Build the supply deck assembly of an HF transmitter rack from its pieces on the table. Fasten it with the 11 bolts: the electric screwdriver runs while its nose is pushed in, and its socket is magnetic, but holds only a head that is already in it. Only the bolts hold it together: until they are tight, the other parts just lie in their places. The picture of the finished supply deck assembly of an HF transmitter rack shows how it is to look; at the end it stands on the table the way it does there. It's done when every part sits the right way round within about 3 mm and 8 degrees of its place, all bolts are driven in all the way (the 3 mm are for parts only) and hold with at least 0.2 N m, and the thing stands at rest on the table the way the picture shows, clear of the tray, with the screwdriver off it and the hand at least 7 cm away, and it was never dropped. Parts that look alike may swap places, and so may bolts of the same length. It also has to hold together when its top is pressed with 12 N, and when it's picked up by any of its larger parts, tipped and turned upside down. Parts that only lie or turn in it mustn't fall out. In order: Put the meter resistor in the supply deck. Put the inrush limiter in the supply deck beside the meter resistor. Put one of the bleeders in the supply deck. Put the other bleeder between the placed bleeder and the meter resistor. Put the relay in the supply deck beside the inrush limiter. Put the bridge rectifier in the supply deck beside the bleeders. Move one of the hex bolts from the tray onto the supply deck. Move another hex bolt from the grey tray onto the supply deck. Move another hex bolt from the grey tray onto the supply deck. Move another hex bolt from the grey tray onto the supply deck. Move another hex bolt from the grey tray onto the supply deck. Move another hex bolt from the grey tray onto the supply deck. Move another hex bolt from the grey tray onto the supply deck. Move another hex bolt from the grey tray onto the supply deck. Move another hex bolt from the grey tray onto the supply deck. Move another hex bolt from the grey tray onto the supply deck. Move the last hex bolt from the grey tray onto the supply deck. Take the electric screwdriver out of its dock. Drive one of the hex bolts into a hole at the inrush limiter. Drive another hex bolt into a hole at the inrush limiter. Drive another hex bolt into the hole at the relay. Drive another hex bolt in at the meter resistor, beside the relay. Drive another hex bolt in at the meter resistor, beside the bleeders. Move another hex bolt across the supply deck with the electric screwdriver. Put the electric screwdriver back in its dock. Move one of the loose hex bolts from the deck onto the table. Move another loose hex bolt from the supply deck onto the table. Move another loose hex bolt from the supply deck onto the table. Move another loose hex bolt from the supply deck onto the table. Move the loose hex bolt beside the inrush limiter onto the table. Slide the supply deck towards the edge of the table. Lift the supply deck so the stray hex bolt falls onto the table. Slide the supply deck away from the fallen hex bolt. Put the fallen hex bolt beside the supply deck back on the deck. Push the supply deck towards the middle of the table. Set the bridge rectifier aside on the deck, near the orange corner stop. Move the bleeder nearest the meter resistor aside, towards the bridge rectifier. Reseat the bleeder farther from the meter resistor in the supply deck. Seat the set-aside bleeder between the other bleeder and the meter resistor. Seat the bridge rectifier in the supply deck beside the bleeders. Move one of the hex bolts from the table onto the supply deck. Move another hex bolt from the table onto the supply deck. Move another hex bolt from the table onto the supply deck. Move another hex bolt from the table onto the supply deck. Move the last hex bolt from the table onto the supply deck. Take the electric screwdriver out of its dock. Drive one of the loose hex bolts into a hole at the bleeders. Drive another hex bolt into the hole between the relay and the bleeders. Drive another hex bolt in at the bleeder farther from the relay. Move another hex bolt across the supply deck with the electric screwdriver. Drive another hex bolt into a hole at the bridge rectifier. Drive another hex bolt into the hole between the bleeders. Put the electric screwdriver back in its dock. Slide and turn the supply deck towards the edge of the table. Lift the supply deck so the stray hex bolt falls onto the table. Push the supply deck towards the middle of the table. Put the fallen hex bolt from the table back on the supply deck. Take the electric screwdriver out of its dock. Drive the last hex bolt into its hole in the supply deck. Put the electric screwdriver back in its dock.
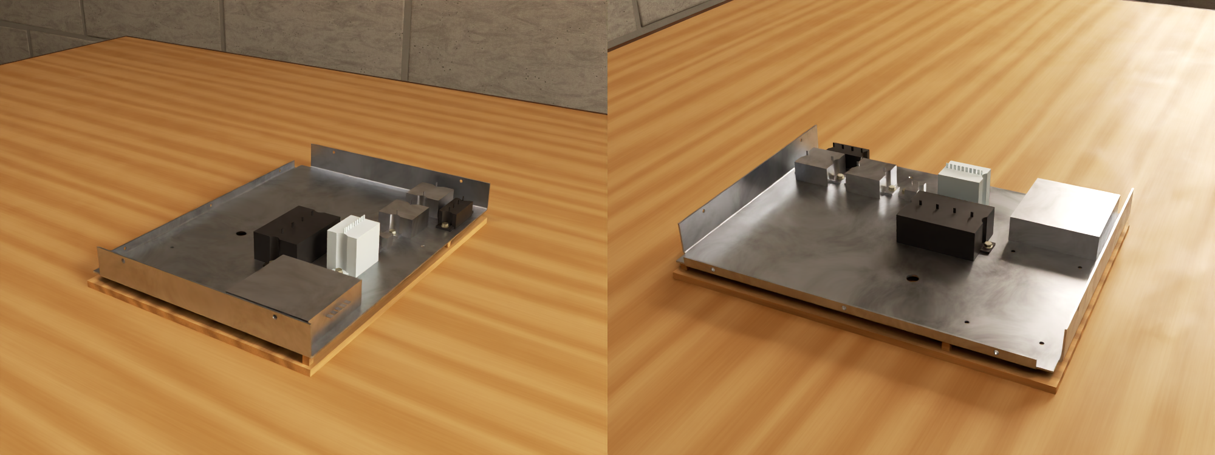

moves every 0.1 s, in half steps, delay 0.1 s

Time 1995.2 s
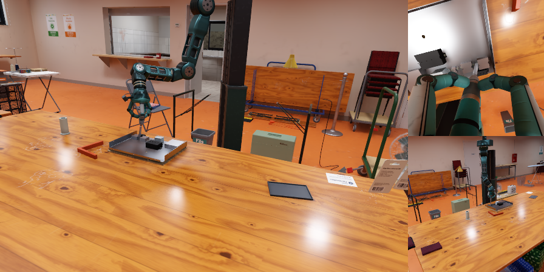C520 R424594561495600502462497592023t500478635i511506633m478513636e478536609

R503456500t500512492i496503500
R503454500i496504500
R502460499i496504500
R500470500i496504500
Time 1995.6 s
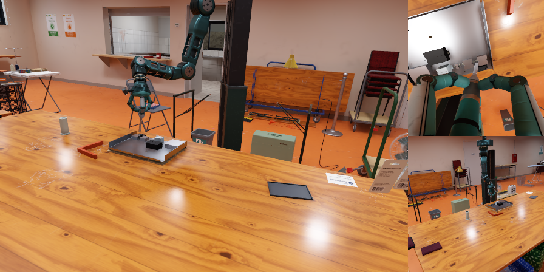C520 R425586561495600501462497592023t500478635i511506633m478513636e478537609

R498482501i496504500
Ri496504500
Rt500511492i496504500
Ri496505500
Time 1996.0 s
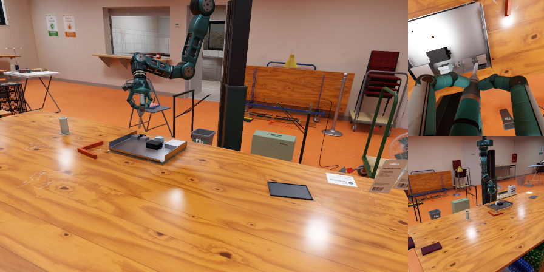C520 R425583561495600502462497592023t500478635i511506633m478513636e477536609

Ri497505500
Ri496505500
Ri496505500
Ri496505500
Ri496505500
Ri497505500
Ri496505500
Ri496505500
Ri496505500
Ri496505500
Ri496505500
Ri496505500
Ri496505500m523488476
Ri496505500m523488476
Ri496505500m523488476
Rt500511493i496505500m523488476
Ri496505500m523488476
Ri496505500m523488476
Ri496505499m523488476
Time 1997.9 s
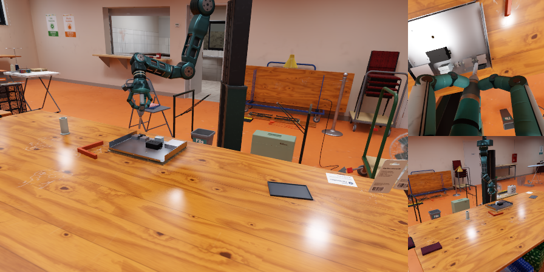C520 R425583561495600502462497592023t500478635i511506633m479512635e477536609

Ri496505499m523488476
Ri496505499m523488476
Ri496505500m523488476
Ri497505500m523488476
Ri497505500m523488476
Ri496505500m523488476
Ri496505499m523488476
Ri496505499m523488476
Ri496505500m523488476
Ri497505500m523488476
Ri497505500m523488476
Ri496505499m523488476
Ri496505499m523488476
Ri496505500m523488476
Ri497505500m523488476
Ri497505500m523488476
Ri496505500m523488476
Ri496505499m523488476
Ri496505499m523488476
R500496500i497505500m523488476
R500482497i497505500m523488476
R499466496i497505500m523488476
R500458497i496505500m523488476
R500462500i496505500m523488476
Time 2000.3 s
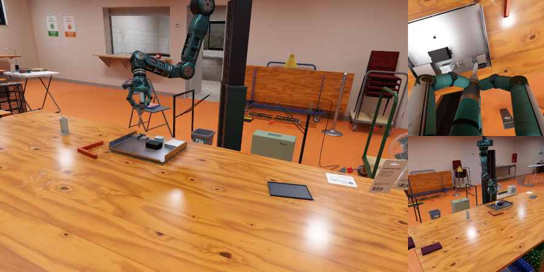C520 R425579560495600502462497592024t500478635i511506634m479512635e476536608

R500476500i496505500m523488477
Ri497505500m523488477
Ri497505499m523488476
Ri497505499m523488476
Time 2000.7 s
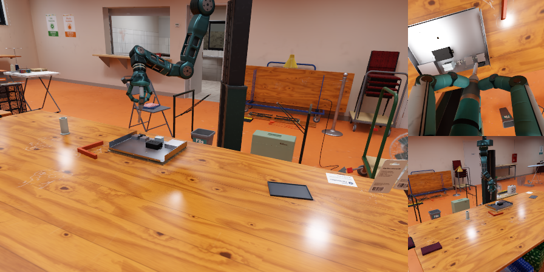C520 R425574560495600502462497592024t500478635i511507633m479512635e475536607

Rt500511494i496505500m523489477
Ri496505500m523489476
Ri496505500m523488476 B501500501
R502498499i497505500m523488476 B506500508
R509498490500496500500i497505500m523489476 B517500520
R516500476500492500500i497505500m523489476 B530501532
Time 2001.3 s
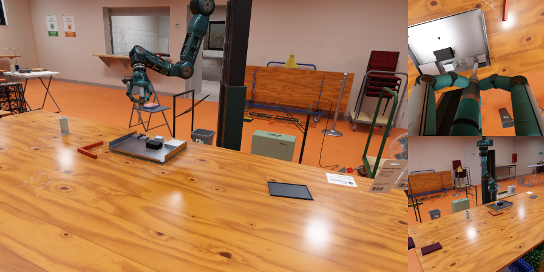C520 R425574558495600501459497591024t500478635i511506634m479512635e474536607

R516502469502490499500i497505500m523489476 B541501541
R513504471502490499500i496505500m523488476 B549501550
R515502477502492499500i496505500m523489476 B556502560
R523500481499492498500i496505500m523489476 B560502568
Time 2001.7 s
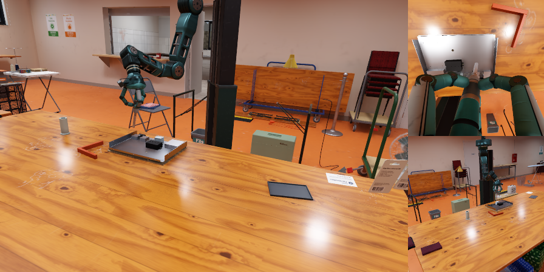C520 R423575536494600501441496580023t500478635i511506634m479512635e463536596

R524498482499492498500i497505500m523489476 B561503570
R517498489500494500500i497505500m523489476 B559503569
Ri497505500m523489476 B554502565
R497498503500502500500i496505499m523489476 B547502557
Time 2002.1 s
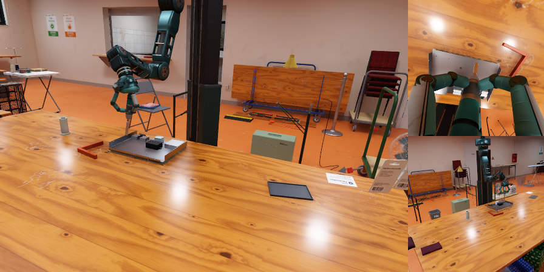C520 R422575511495600500422496562024t500478635i511506634m479512635e445535579

R488498507500504500500i496505499m523489476 B538501547
R480496514500508500500i497505500m523489476 B528500534
R471496519498510501500i497505500m523489476 B516500519
R465496521498512501500i497505500m523489476
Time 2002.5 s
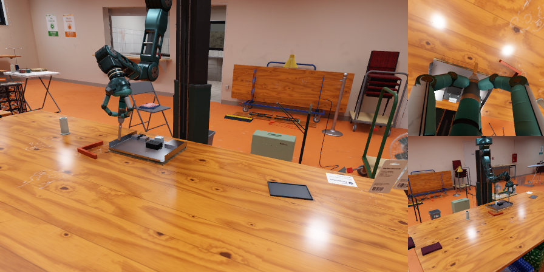C520 R418575498495600500417496556023t500478635i511506634m479512635e435535566

R467496520498512501500i497505500m523489476
R476494515500508500500i497505500m523489476
R486496509500504500500i497505500m523489476
R493500501i496505500m523489476
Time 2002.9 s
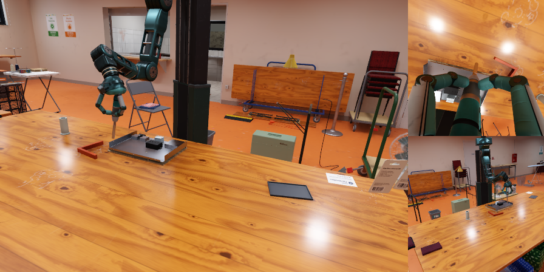C520 R412574501495600499421497561024t500478635i511507634m479512635e432536567

Ri496505500m523489476
R497500500i496505500m523489476
Ri497505499m523489476
R498496504i497505499m523489476
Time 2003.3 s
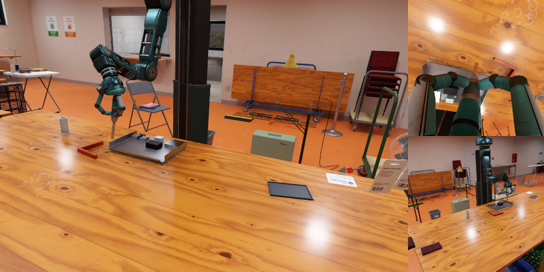C520 R412575501495600499421496561023t500478635i511506634m479512635e432536567

Ri497505500m523489476
R502500499i497505500m523489476
R502500499i497505500m523489476
R498500501500502500500i496504500m523489476
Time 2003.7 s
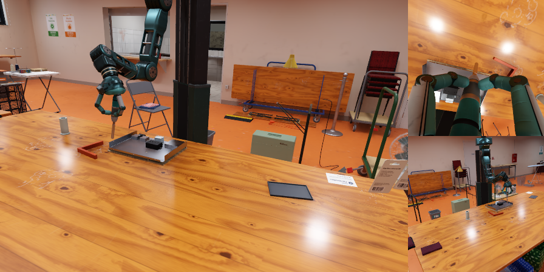C520 R412575501495600499421496561024t500478635i512507634m479512635e432536567

R488496510500506500500i496504500m524489476
R475496520499514498500i496504500m524489476
R460496533499524498500i497505499m523489476
R445498546497534497500i497505499m523489477
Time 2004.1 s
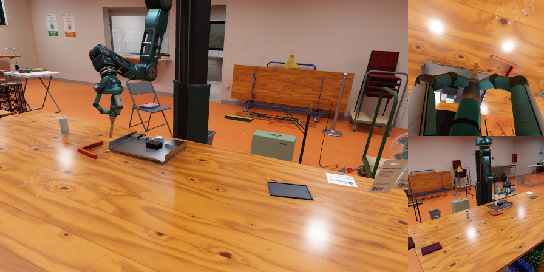C520 R408574504495600499425497567023t500477635i511506634m479512635e432536568

R428496557499544496500i497505500m523489477
R417494566499550496500i497505500m523489476
R416492568497552497500i497504500m523489476
R417492566497554497500i496504499m523489476
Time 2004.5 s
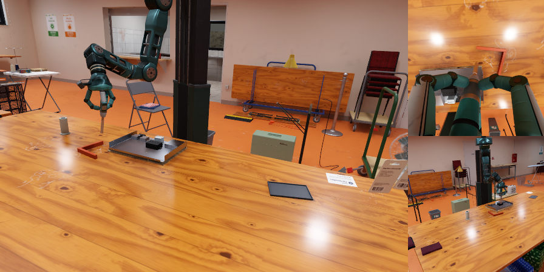C520 R393574516498600499451500587024t500477635i512507634m479512635e431537574

R418494568499554496500i496504500m523489477
R420496569499554496500i497504500m523489477
R417498572497554497500i497504500m524489476
R414500574499554498500i497504499m523489476
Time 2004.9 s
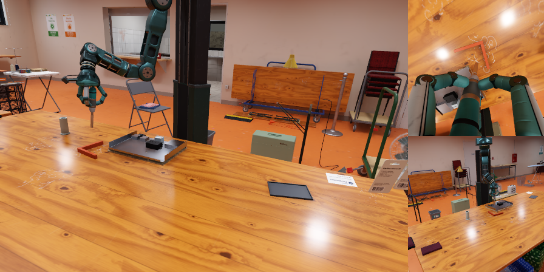C520 R376573531501600497488503599024t500477635i511507634m479512635e428537579

R412496576500554497500i497504500m523489477
R412492576499552496500i497504500m523489477
R414492574497552497500i497504500m523489477
R414494574497554497500i496504499m523489476
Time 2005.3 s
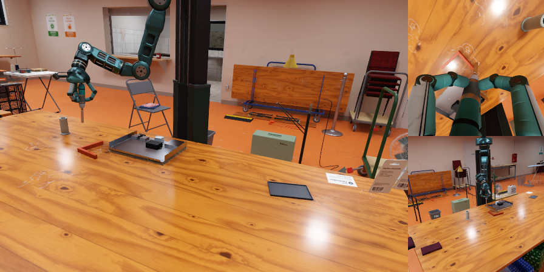C520 R357572546503600494527505596024t500477635i512507634m479512635e422536582

R415494573499554498500i496504499m523489476
R417494572500554497500i497504499m523489476
R418496573499554496500i497504500m523489477
R418496571497554497500i497504500m523489477
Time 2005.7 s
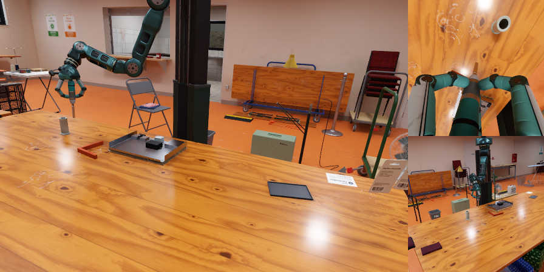C520 R340571562503600492562504578023t500477635i511507634m479512635e413533585

R417496566499552498500i497504500m523489476
R421496561499550498500i496504499m523489476
R431494555499544498500i496504499m523489476
R443494544499536498500i496504500m523489477
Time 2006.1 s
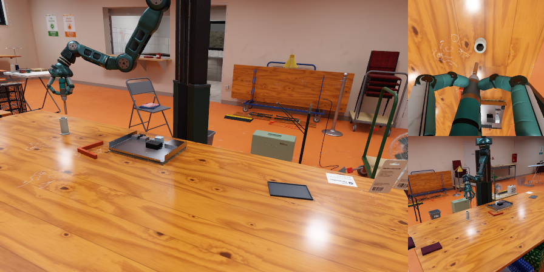C520 R323571576502599489587504550023t500477635i512507634m479512635e403528589

R462494532500524500500i497504500m523490477
R478496521500514500500i497504500m523489477
R492496509500506500500t499511494i497504499m523489476
R498498501i496504499m523489476
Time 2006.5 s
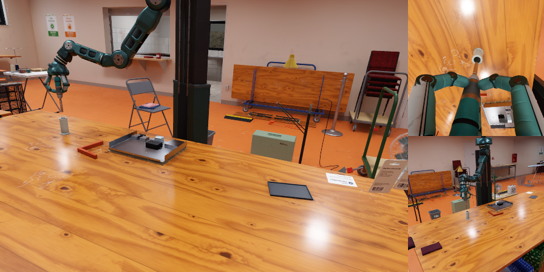C520 R315571582502599488594503535023t500477635i511507634m479512635e396524592

R500498497501500502500i497504500m523490477
Ri497504500m523490477
Ri497504500m523489477
Ri496504499m524489476
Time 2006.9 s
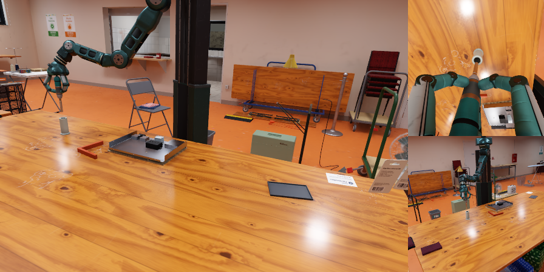C520 R315571582501599488594503535023t500477635i512507634m479512635e396524592

Ri496504499m523489476
Ri496504499m523490477
Ri497504500m523490477
Ri497504500m523490477
Ri497504500m523490477
Ri496504500m523490477
R501500502i496504500m523490477
R500504500i496504499m523490477
R502512499i496504499m523490477
R503522500499500498500i497504499m523490477
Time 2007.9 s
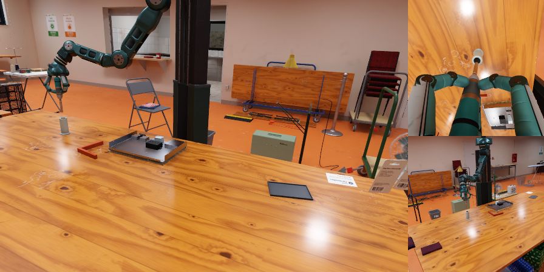C520 R315571582501599488594503535023t500477635i511507634m479512635e396524592

R503532500i497504499m523490476
R501540502i497504500m523490477
R500546500i497504500m523490477
R500548500i496504500m523490477
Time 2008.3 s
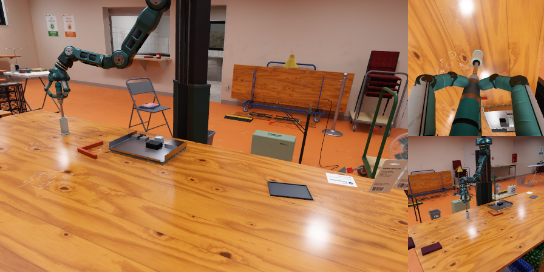C520 R316579582502599488594502535024t500477635i512507634m479512635e397524592

R500544500i496504499m524490476
R503540500i496504499m524490476
R503536500i496504499m523490477
R500534500i497504499m523490477
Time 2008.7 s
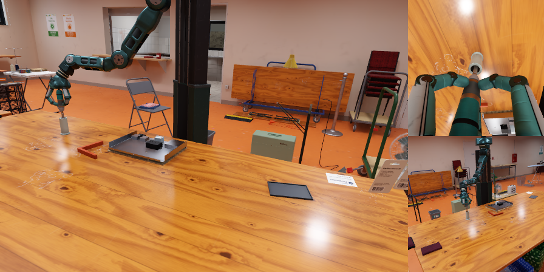C520 R316589582502599488594502535023t500477635i511507634m479512635e396524592

R499532498i497504500m523490477
R499530498i497504499m524490476
R500526497i496504499m524490476
R500520497i496504500m523490477
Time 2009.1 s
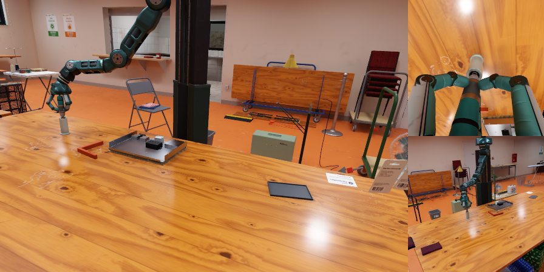C520 R315596582502599488594502535023t500477635i512507634m479512635e395523592

R502516499i497504500m523490477
R500510500i497504500m523490477
R500504500i496504499m523490476
Ri496504499m523490476
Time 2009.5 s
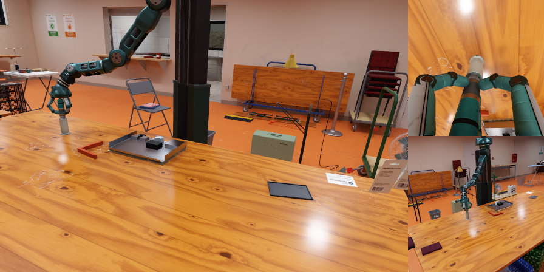C520 R315599582502599488594502535023t500477635i512507634m479512635e394522592

Ri496504500m523490477
Ri497504499m523490477
Ri496504499m523490477
Ri496504499m523490477
R500500500t500508496i498502500m519492485
Rt500503498i499501500m507497495
Rt500499500i501500500m499500500
Rt500498500i501501500
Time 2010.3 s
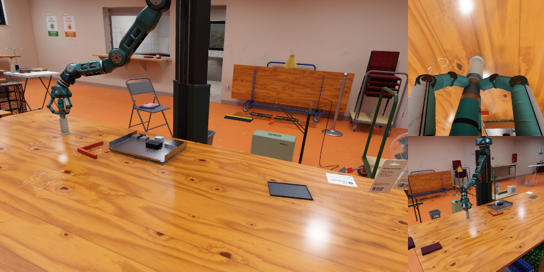C520 R315599582502599488594502535024t500477635i512507634m479512635e393522592

Rt500498500i502501500m498501500
Rt500498500i503502500
Rt500495500i507504501m495503500
Rt500491503i515508504m490506508
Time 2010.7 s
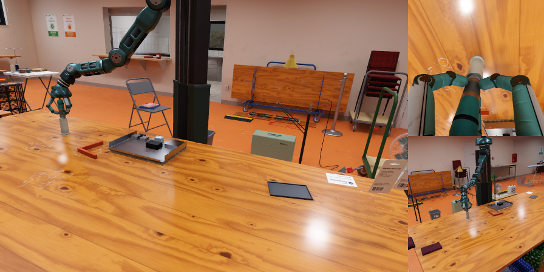C520 R315599582502599488594503535029t500475636i514508634m477513636e393522592

Ri513508504m492505507
Ri510506503m496502503
Rt500499501m501499498
Ri502501501m502499497
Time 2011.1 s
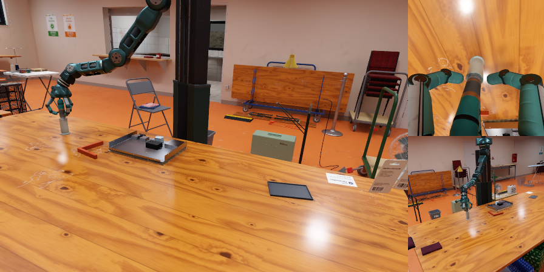C520 R315599582502599488594503535052t500466638i528516638m468518642e393522592

Rt500499502i503502504m499501501
Rt500496506i505503507m496502506
Ri504502506
hold
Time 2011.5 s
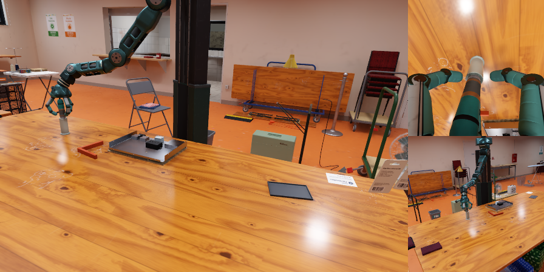C520 R315599582502599488594503535059t500463643i533519644m467519644e393522592

hold
hold
Rt500498501i501500501m499501501
Rt500496506i503502506m496502506
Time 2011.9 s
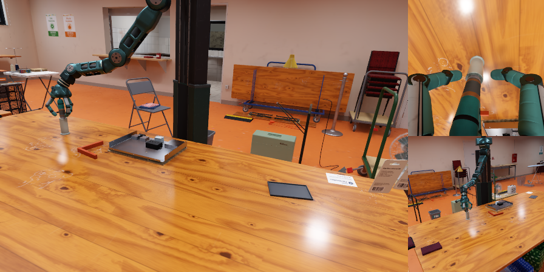C520 R315599582502599488594503535061t500462645i534520646m466520646e393522592

Rt500495506m497502505
hold
R500498500
R498488501
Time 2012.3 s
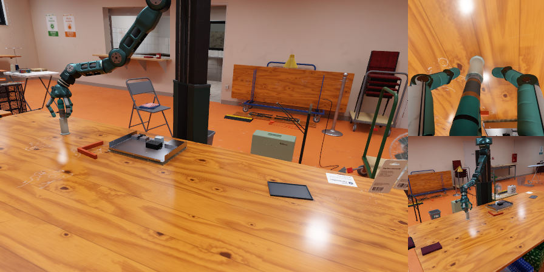C520 R315599582502599488594503535070t500457651i538522651m462522651e393522592

R500474503
R500454503
R502434499
R500412497
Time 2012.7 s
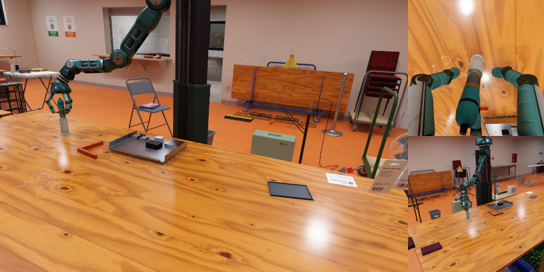C520 R315592582502599488594503535070t500457651i537522651m463522651e395524592

R503400497
R503406500
R500420500
R498444501
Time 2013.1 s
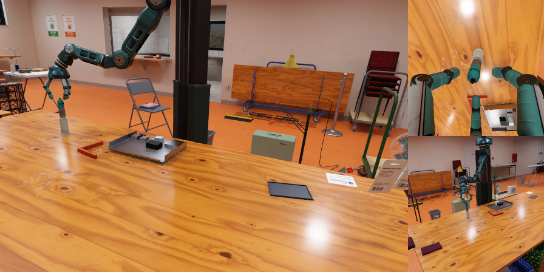C520 R316573582501599488594503535070t500457651i537522651m463522651e397525591

R500466500
R501484502
hold
hold
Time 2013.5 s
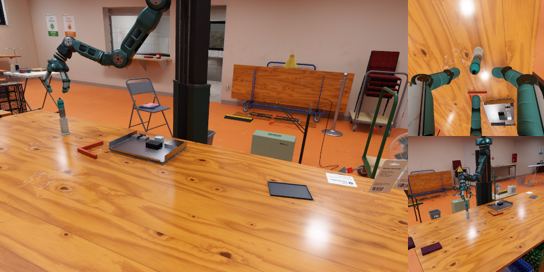C520 R316566582502599488594503535070t500457651i537522651m463522651e396524592

hold
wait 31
R500492500
R500480500
R500476500
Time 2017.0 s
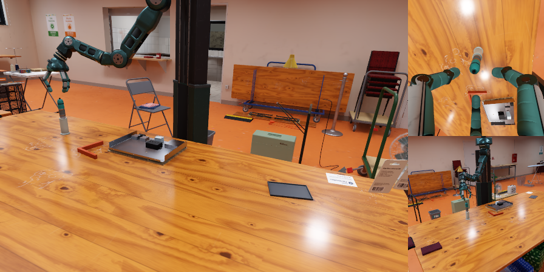C520 R316565582502599488594503535070t500457651i537522651m463522651e395524592

R500484500
hold
hold
hold
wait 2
